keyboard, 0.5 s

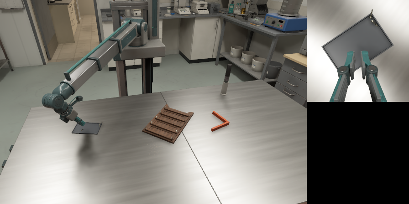R -397 708 873, 29 87 39, 82 -1 -58, 10. Base. Camera 773, 0 55 84, 100 0 0

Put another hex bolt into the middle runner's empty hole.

> a2 f9 i1 q1 l1
